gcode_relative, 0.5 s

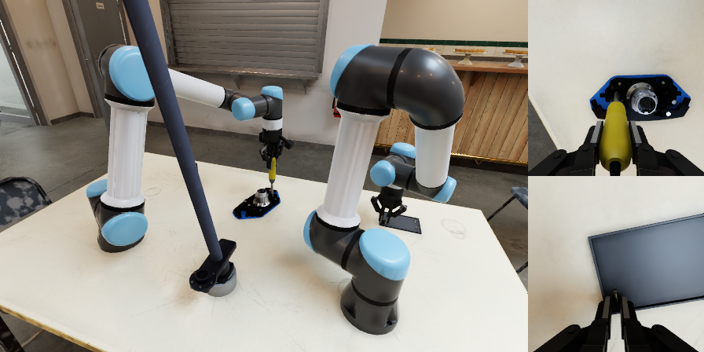R 466 -467 32, 1 0 -100, -21 -98 -1, 10. L 477 -6 184, 1 -2 -100, -94 34 -2, 29. Camera -506 -309 682, 83 28 -48, 33 -94 1

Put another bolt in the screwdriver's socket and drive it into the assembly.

T1 G91 G1 X0.1 Y0.0 Z-1.2
T2 G91 G1 X0.0 Y0.0 Z0.0 A0.0 B0.0 C0.0 S19.6
